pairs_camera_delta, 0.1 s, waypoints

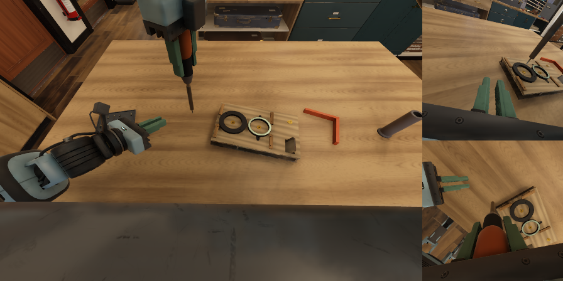R -56 -165 321, -1 51 86, 52 -74 44, 37. L -159 -58 459, 60 -45 66, 79 44 -42, 11. Base. Camera 488, 0 -51 -86

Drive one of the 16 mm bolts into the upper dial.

R: position x=+32 y=-10 z=+26 rotation rx=-0.4 ry=+0.6 rz=-0.3 grip=-37 | L: position x=-61 y=-17 z=+30 rotation rx=-18.1 ry=-6.1 rz=-1.7 | base forward=+0 left=+0 turn_left=+0.0
